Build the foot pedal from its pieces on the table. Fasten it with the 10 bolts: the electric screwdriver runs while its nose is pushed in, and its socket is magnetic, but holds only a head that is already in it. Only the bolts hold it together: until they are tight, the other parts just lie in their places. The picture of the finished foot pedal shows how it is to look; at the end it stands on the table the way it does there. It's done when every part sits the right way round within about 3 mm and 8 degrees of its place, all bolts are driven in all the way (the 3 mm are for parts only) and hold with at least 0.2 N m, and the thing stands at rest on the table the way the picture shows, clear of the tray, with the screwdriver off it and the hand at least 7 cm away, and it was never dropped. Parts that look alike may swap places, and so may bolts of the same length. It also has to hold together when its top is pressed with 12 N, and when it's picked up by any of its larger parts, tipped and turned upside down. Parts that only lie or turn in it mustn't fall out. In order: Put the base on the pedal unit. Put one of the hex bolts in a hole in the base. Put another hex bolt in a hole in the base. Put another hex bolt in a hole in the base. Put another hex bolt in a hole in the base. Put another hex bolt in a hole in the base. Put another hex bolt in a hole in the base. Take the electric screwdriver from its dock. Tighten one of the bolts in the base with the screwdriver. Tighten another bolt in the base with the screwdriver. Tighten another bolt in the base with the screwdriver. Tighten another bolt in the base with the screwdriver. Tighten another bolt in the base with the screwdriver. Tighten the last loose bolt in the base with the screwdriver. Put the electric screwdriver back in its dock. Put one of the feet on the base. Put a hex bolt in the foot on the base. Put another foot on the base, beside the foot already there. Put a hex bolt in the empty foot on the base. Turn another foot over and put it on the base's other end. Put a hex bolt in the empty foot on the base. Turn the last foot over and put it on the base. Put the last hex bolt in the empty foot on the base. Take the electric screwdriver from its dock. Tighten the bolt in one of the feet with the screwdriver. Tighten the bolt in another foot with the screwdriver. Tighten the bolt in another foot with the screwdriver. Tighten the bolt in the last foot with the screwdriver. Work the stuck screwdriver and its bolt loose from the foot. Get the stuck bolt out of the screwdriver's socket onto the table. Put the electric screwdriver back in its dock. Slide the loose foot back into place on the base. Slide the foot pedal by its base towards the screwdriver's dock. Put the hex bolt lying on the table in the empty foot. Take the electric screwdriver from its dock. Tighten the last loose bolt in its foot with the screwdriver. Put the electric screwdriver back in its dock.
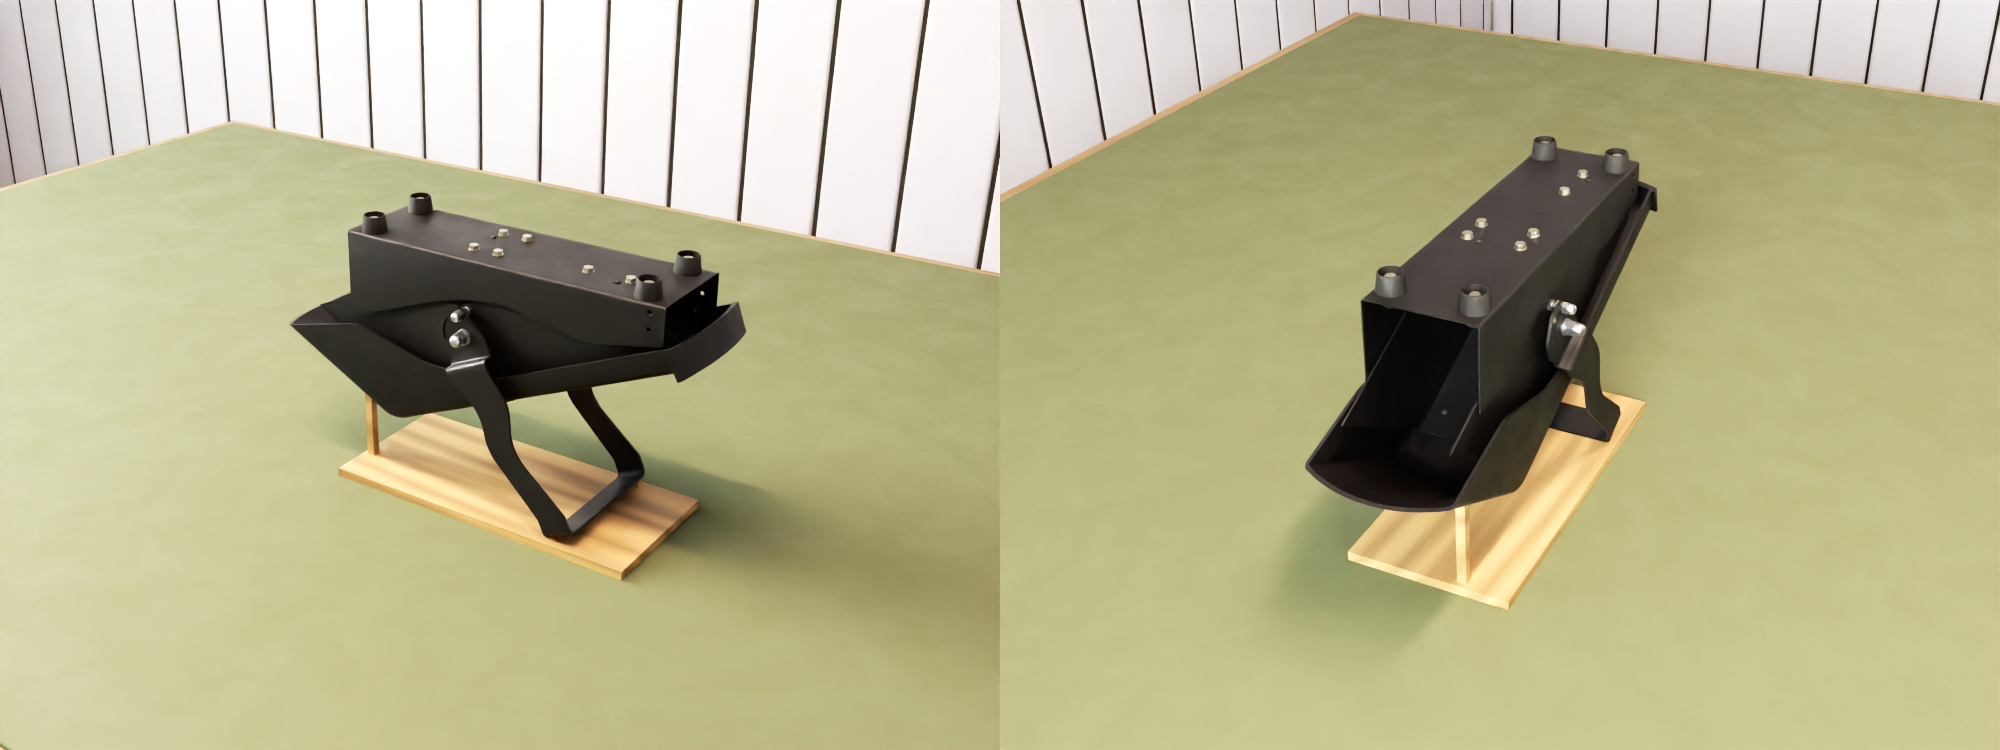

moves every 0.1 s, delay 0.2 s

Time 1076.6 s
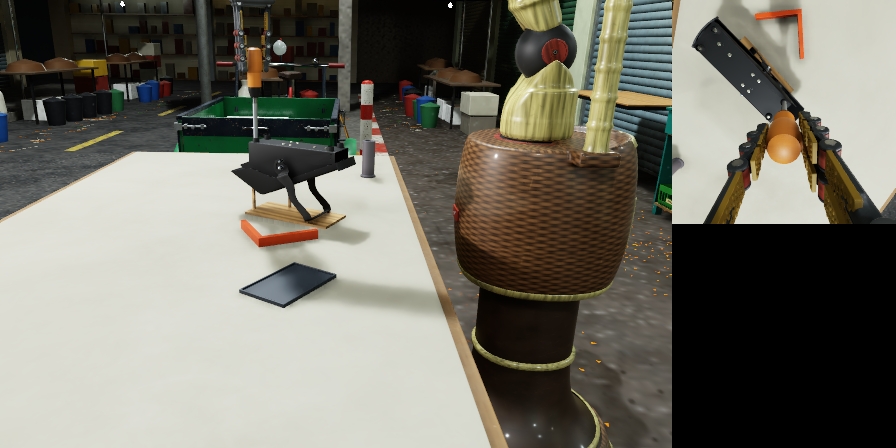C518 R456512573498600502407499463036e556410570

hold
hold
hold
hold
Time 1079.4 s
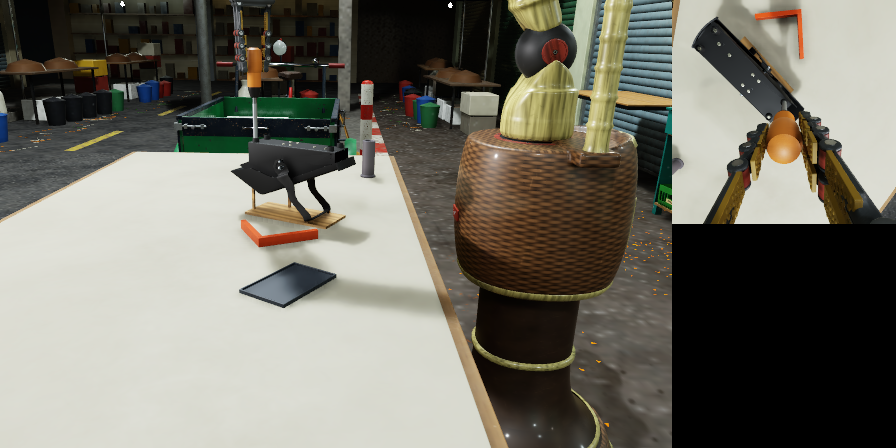C518 R456511573498600502407498463036e556410570

hold
hold
hold
hold
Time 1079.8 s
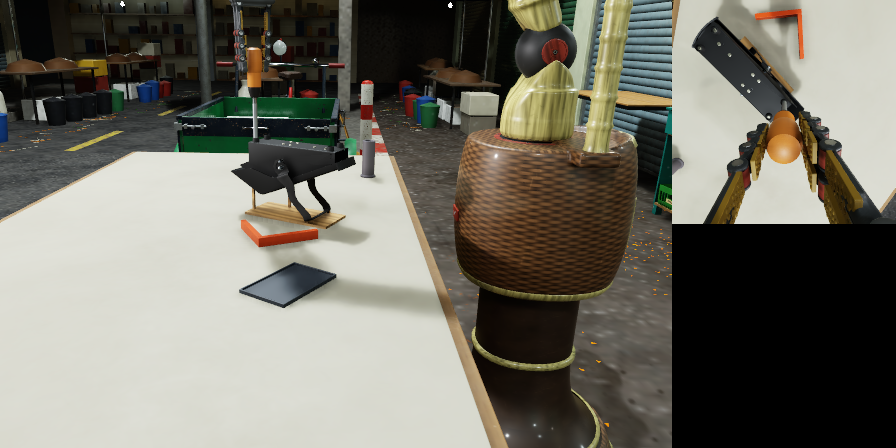C518 R456511573498600502407499463036e556410570

hold
hold
hold
hold
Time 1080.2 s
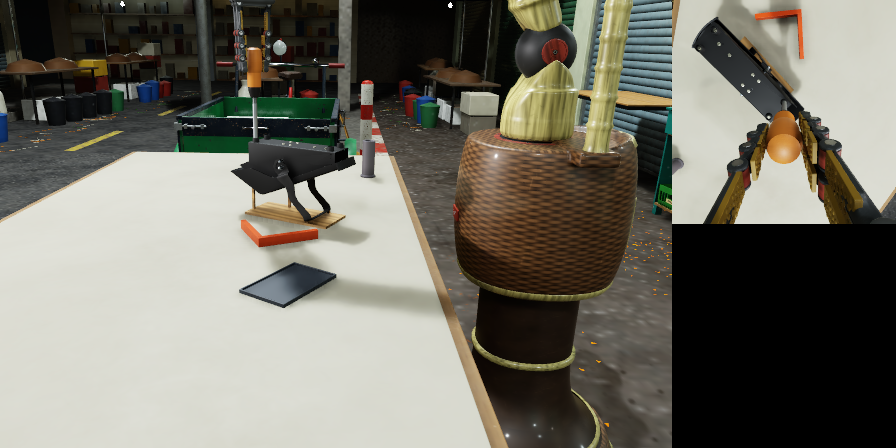C518 R456511573498600502407498463036e556410570

hold
hold
hold
hold
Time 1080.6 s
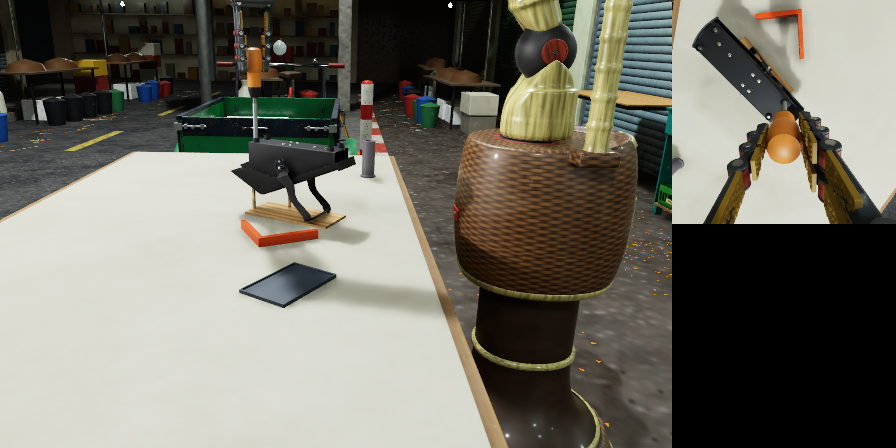C518 R456511573498600502407499463036e556410570

hold
hold
hold
hold
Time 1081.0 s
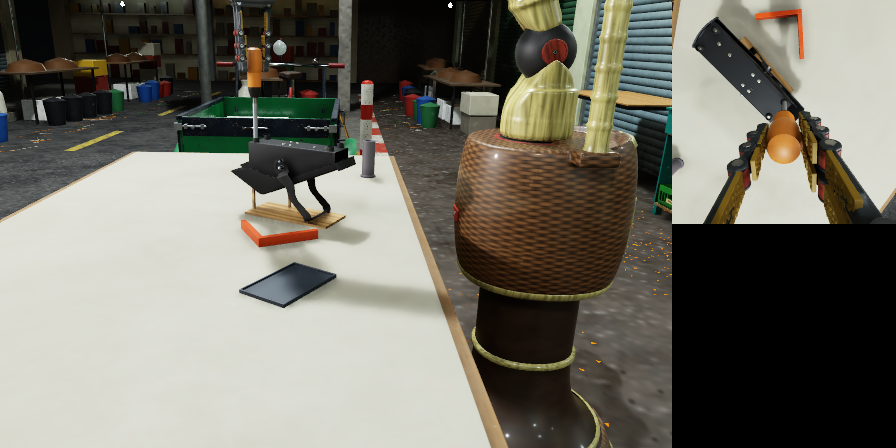C518 R456511573498600502407499463036e556410570

hold
hold
hold
hold
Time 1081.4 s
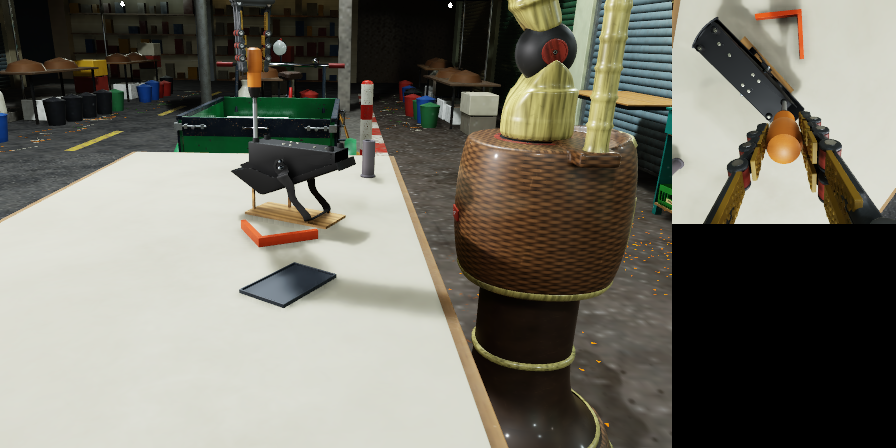C518 R456511573498600502407499463036e556410570

hold
hold
hold
hold
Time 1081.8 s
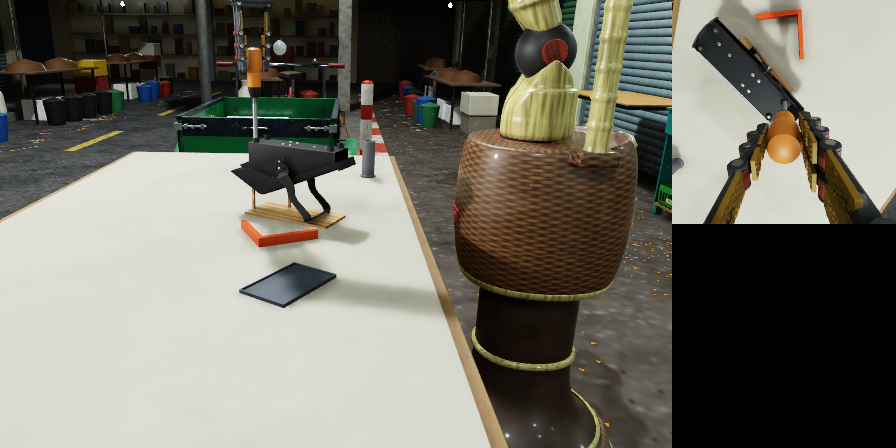C518 R456511573498600502407499463036e556410570

hold
hold
hold
hold
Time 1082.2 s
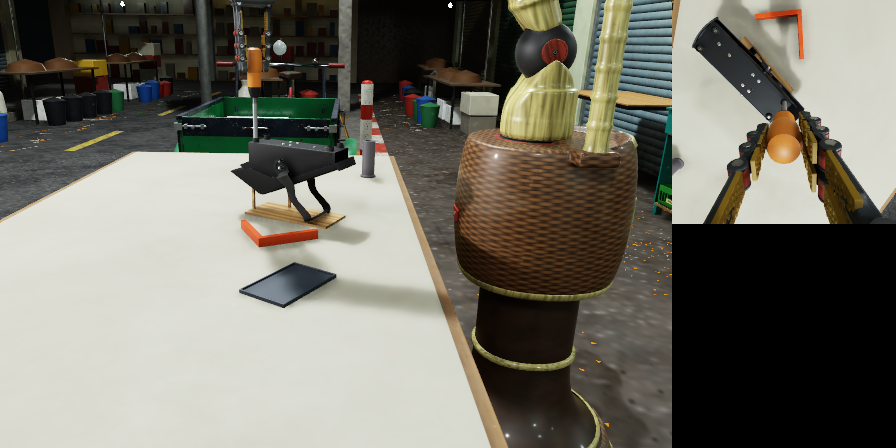C518 R456511573498600502407499463036e556410570

hold
hold
hold
hold
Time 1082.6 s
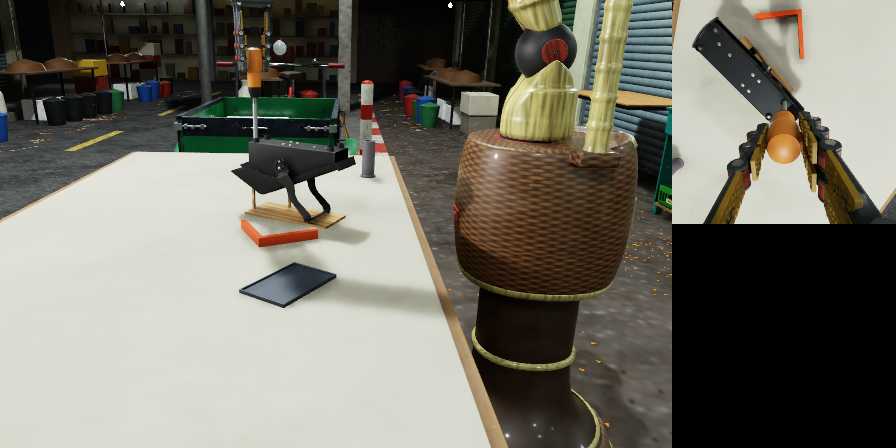C518 R456511573498600502407499463036e556410570

hold
hold
hold
hold
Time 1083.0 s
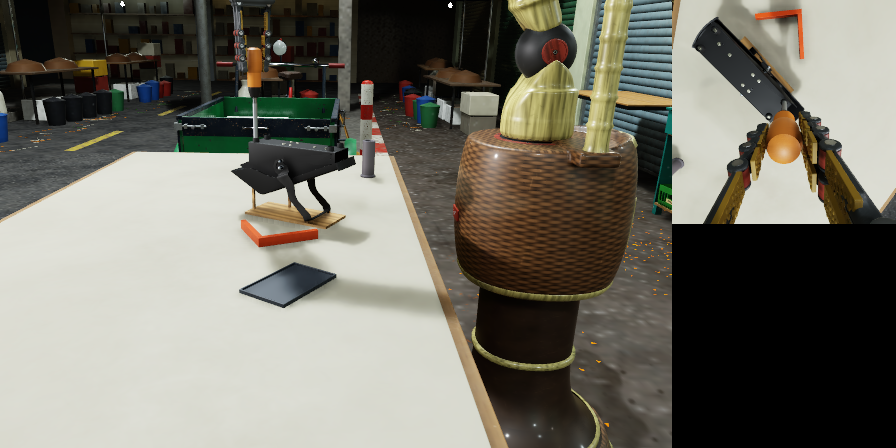C518 R456511573498600502407499463036e556410570

hold
hold
hold
hold
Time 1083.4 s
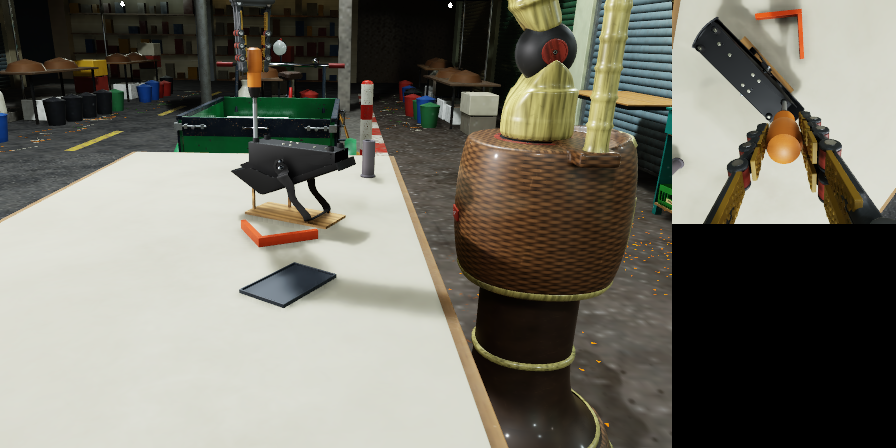C518 R456511573498600502407499463036e556410570

hold
hold
hold
hold
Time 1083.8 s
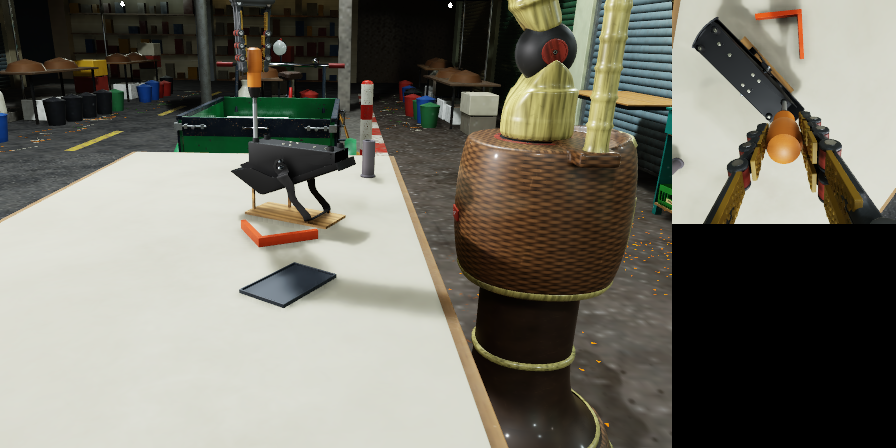C518 R456511573498600502407498463036e556410570

hold
hold
hold
hold
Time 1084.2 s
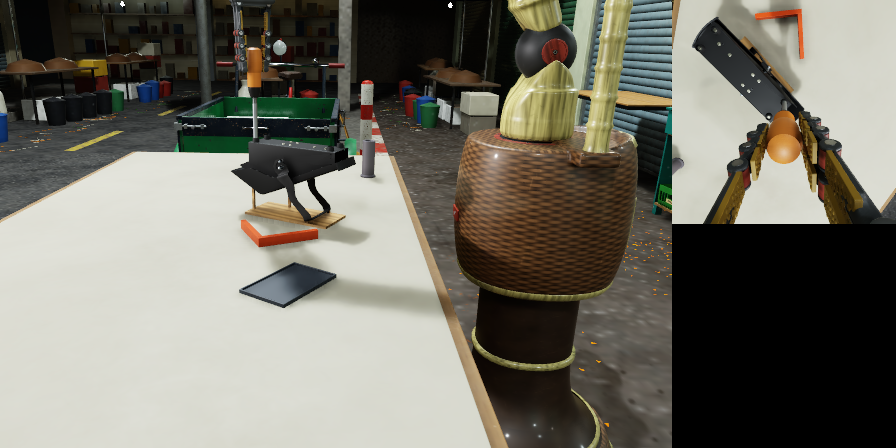C518 R456511573498600502407499463036e556410570

hold
hold
hold
hold
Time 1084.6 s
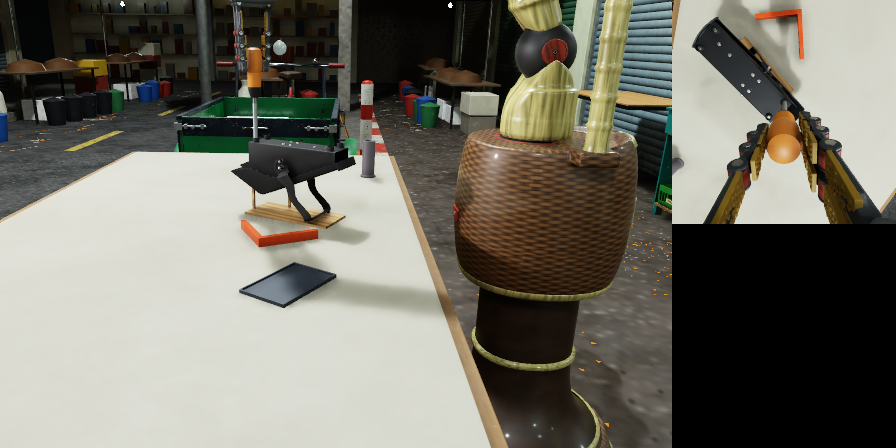C518 R456511573498600502407499463036e556410570

hold
hold
hold
hold
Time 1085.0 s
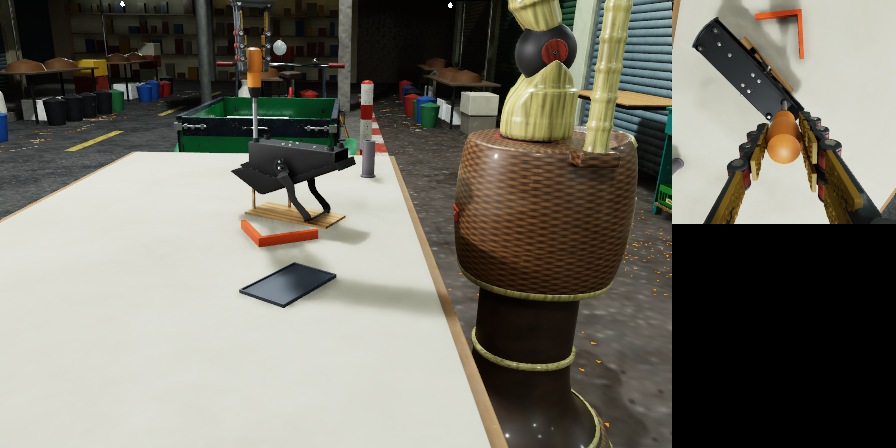C518 R456511573498600502407499463036e556410570

hold
hold
hold
hold
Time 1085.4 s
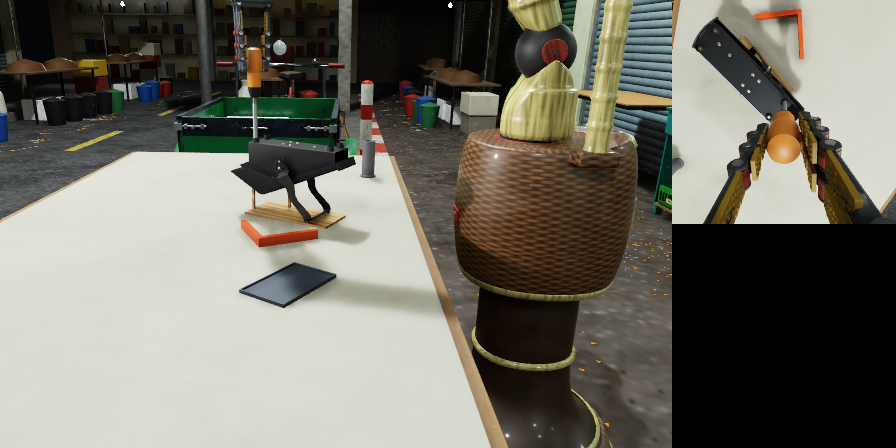C518 R456511573498600502407499463036e556410570

hold
hold
hold
hold
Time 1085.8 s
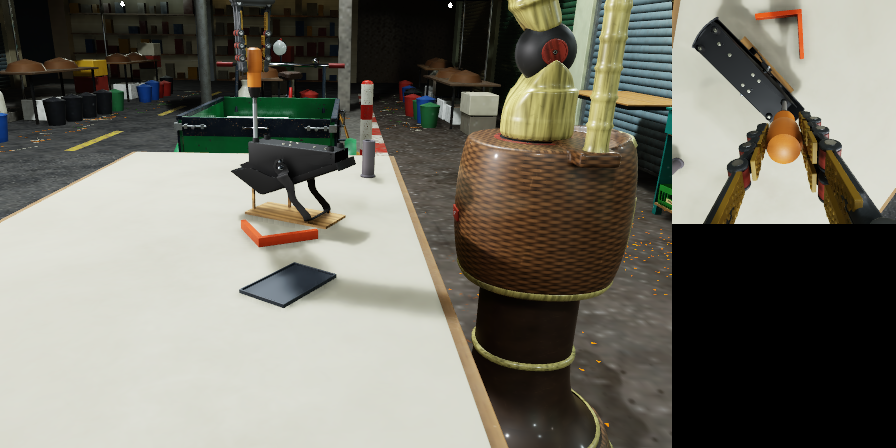C518 R456511573498600502407499463036e556410570

hold
hold
hold
hold
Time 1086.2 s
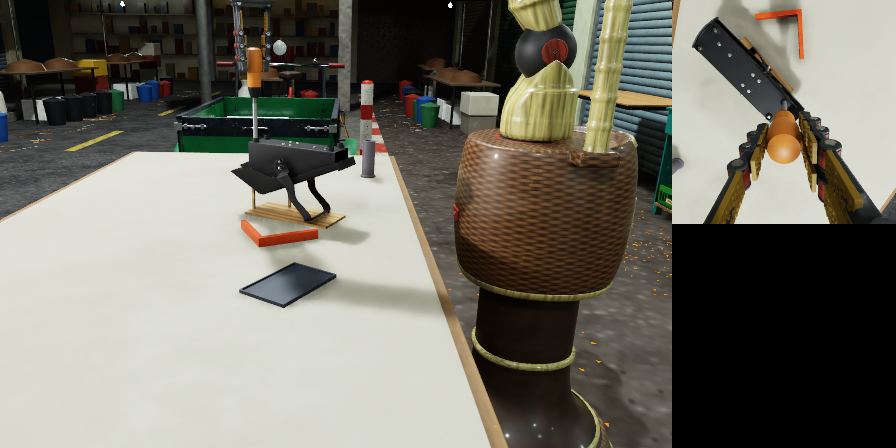C518 R456511573498600502407499463036e556410570

hold
hold
hold
hold
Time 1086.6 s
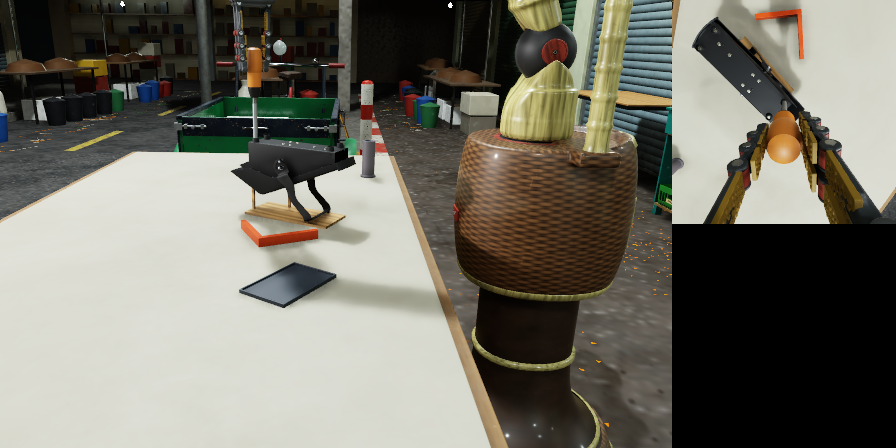C518 R456511573498600502407498463036e556410570

hold
hold
hold
hold
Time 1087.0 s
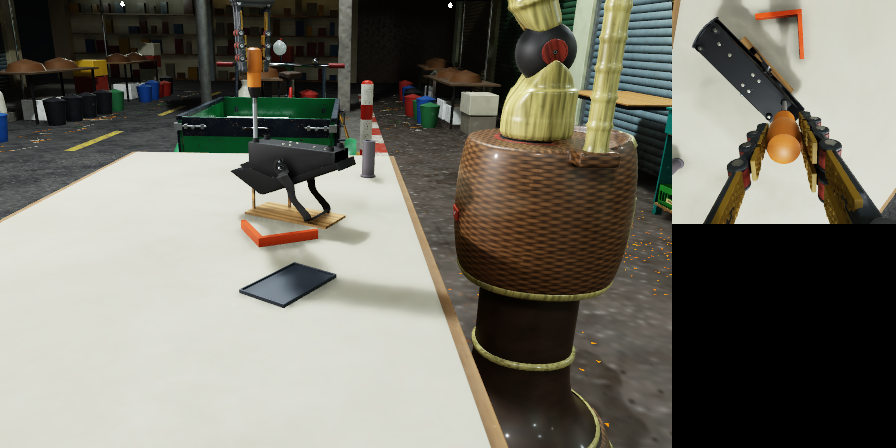C518 R456511573498600502407499463036e556410570

hold
hold
hold
hold
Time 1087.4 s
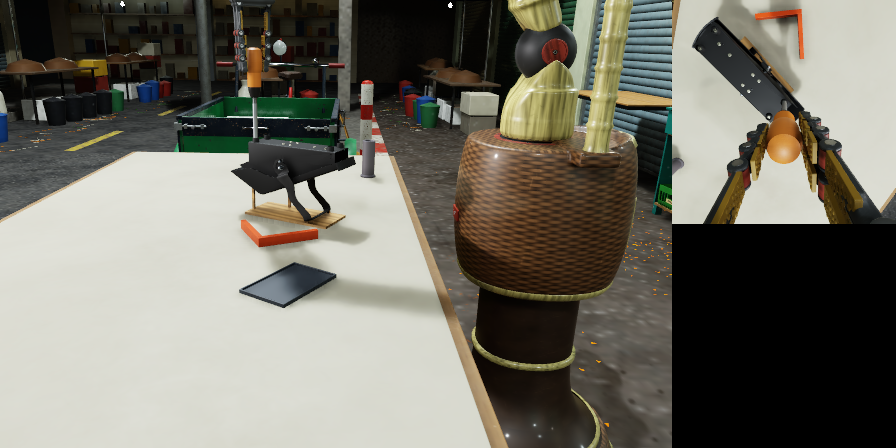C518 R456511573498600502407499463036e556410570

hold
hold
hold
hold
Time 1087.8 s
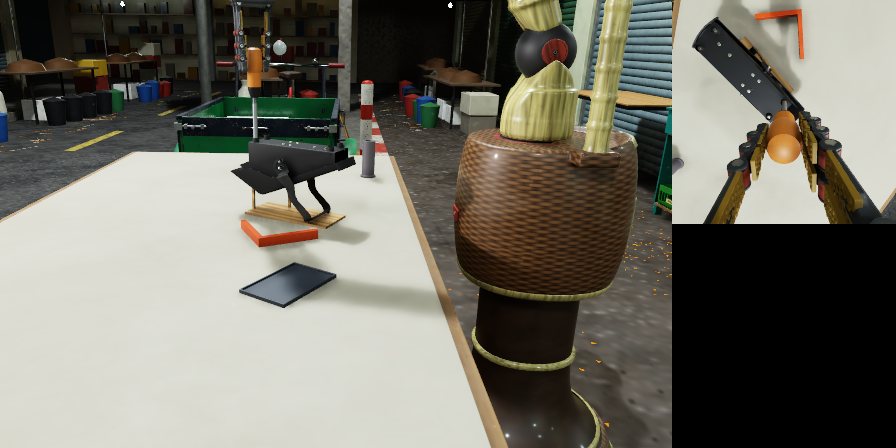C518 R456511573498600502407499463036e556410570

hold
hold
hold
hold
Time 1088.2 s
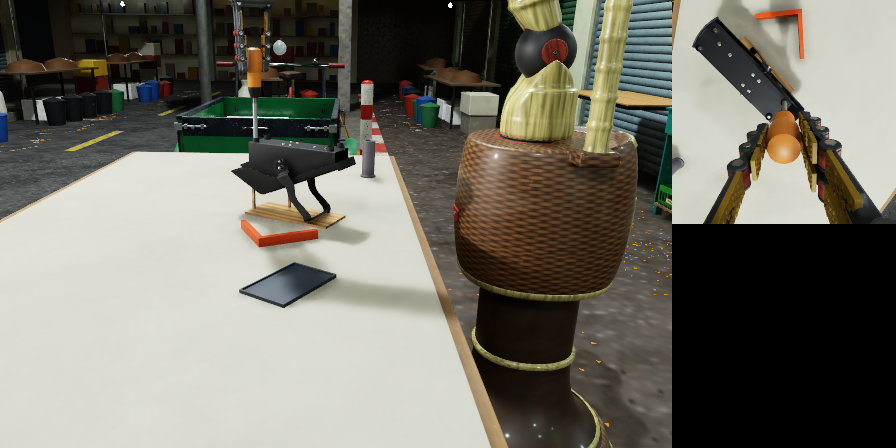C518 R456511573498600502407499463036e556410570

hold
hold
hold
hold
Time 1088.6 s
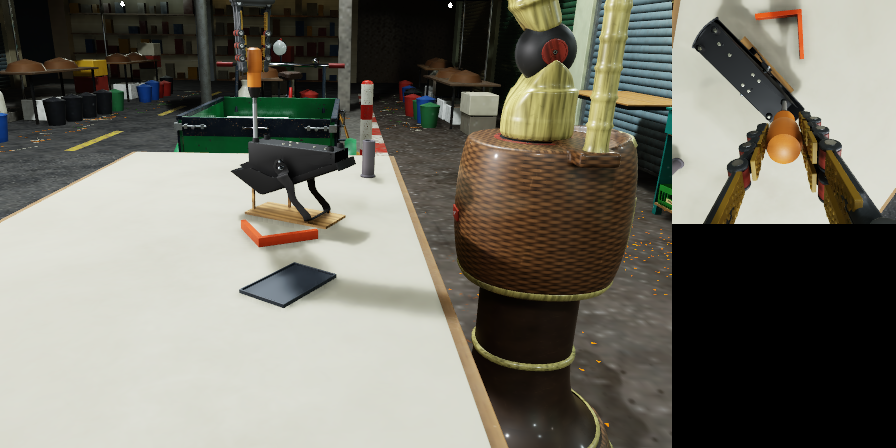C518 R456511573498600502407499463036e556410570

hold
hold
hold
hold
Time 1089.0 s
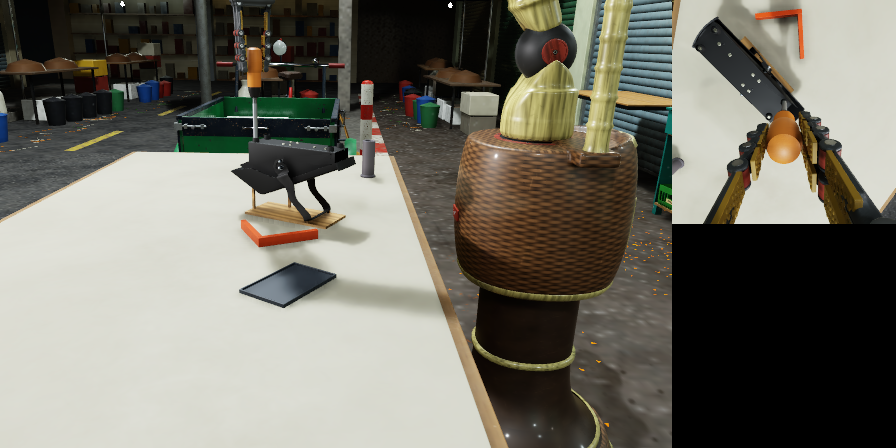C518 R456511573498600502407499463036e556410570

hold
hold
hold
hold
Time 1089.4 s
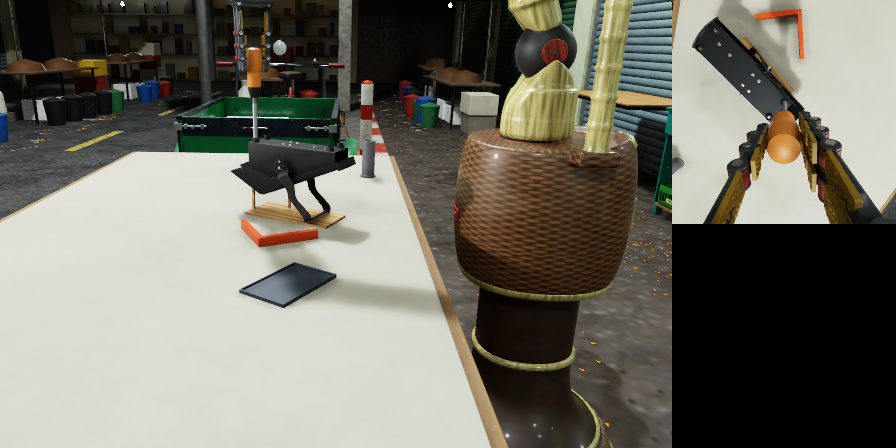C518 R456511573498600502407499463036e556410570

hold
hold
hold
hold
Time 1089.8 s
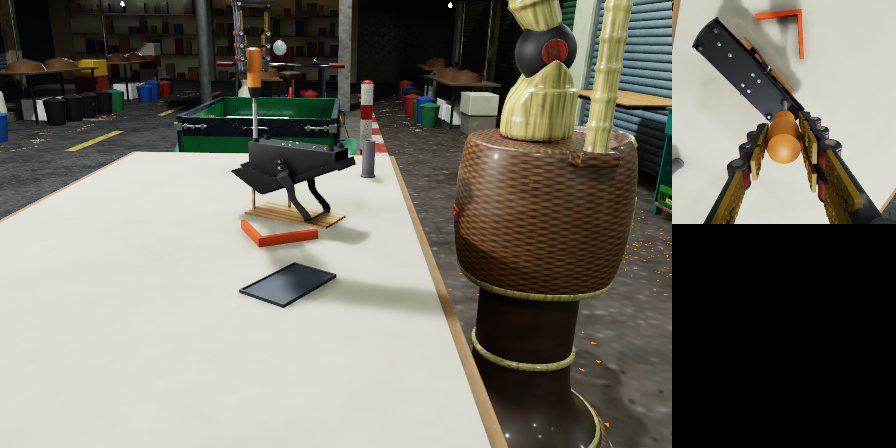C518 R456511573498600502407499463036e556410570

hold
hold
hold
hold
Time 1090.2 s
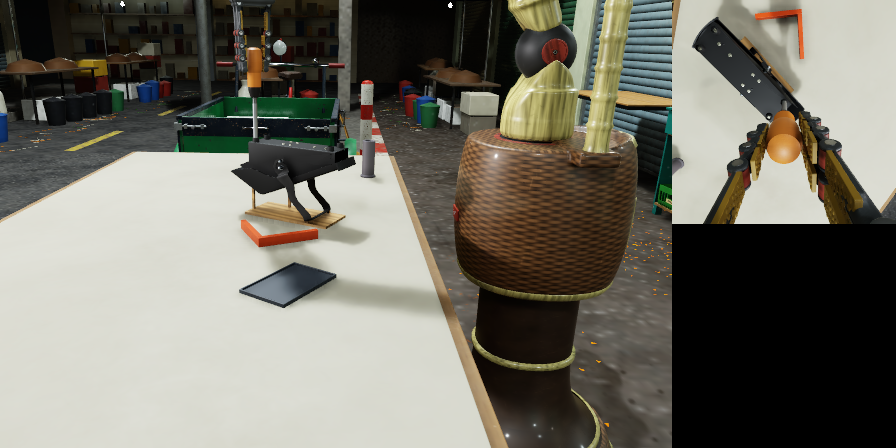C518 R456511573498600502407499463036e556410570

hold
hold
hold
hold
